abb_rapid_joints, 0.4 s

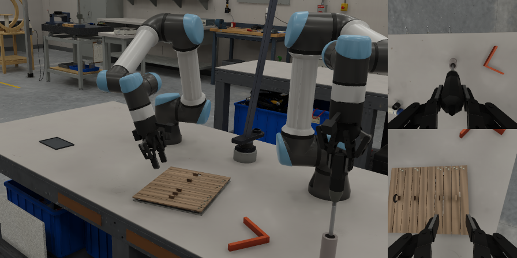R joints 23 24 92 113 69 -86, 545 20 150, -17 31 -94, 94 32 -6, 50. L joints -39 2 94 96 90 -40, 538 637 314, 2 2 -100, -1 -100 -2, 35. Camera 1555 1042 698, -72 -62 -29, -66 75 3
T_ROB_R: MoveAbsJ [22.6,24.1,91.8,113.5,69.2,-85.9], vmax, fine, tool0;
T_ROB_R: g_MoveTo 50.4;
T_ROB_L: MoveAbsJ [-38.9,1.7,93.5,96.4,90.0,-39.6], vmax, fine, tool0;
T_ROB_L: g_MoveTo 34.6;

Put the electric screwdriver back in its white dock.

T_ROB_R: MoveAbsJ [18.0,18.1,92.7,106.6,69.5,-90.9], vmax, fine, tool0;
T_ROB_L: MoveAbsJ [-38.9,2.4,98.9,102.5,90.0,-39.1], vmax, fine, tool0;
T_ROB_L: g_MoveTo 24.9;
